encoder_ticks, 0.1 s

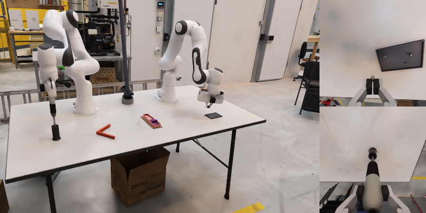R joints 22 -26 -57 145 -27 53 -105, 412 -606 259, 0 0 -100, 100 0 0, 30. L joints -24 13 11 145 12 27 -39, 495 451 89, -4 -15 -99, 25 95 -15, 2. Camera 1811 -701 746, -81 45 -37, 47 88 5
2299,1753,1405,3700,1738,2651,858,30,1770,2193,2174,3698,2187,2356,1599,2

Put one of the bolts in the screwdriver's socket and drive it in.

2280,1710,1461,3688,1740,2712,884,20,1772,2178,2213,3687,2314,2448,1676,0
